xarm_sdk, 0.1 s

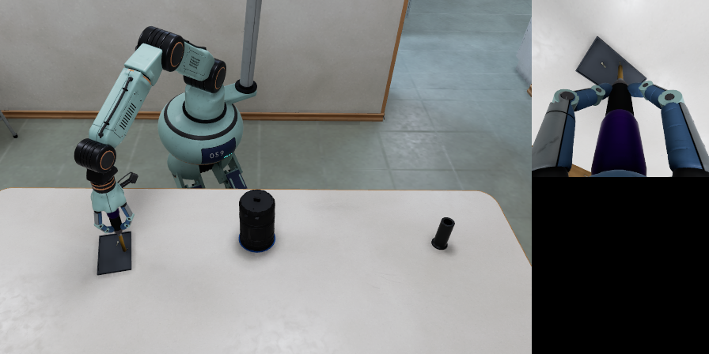R 338 -481 126, -1 0 -100, 98 -18 -1, 22, tips 0 -20 146, 17 9 146, -15 8 145. Base. Camera 1317 -610 1109, -63 40 -66, 53 85 1
arm.set_servo_cartesian([338.3, -480.7, 126.4, -179.5, -0.1, 79.9])
arm.set_gripper_position(130)
arm.move_thumb(0.0, -20.3, 146.0)
arm.move_index(17.0, 9.2, 145.8)
arm.move_middle(-14.7, 8.3, 145.4)
base.move(0.0, 0.0, 0.0)

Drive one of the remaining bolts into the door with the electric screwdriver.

arm.set_servo_cartesian([338.2, -480.9, 126.3, -179.5, -0.1, 63.6])
arm.set_gripper_position(131)
arm.move_thumb(2.0, 11.7, 126.0)
arm.move_index(-21.2, -16.6, 108.8)
arm.move_middle(15.2, -10.7, 121.4)
base.move(0.0, 0.1, 0.0)
